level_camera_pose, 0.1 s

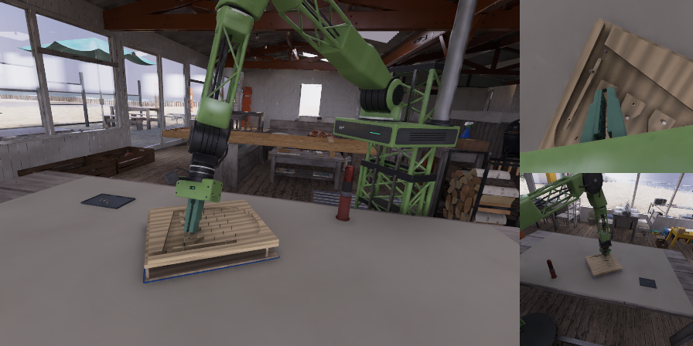R -156 321 567, -11 91 -40, -89 9 45, 6. Base. Camera 379, 1 26 96, 100 -5 0
R461580392489591460411509545006 B500500500

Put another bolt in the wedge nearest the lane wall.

R461581392489591460411509545000
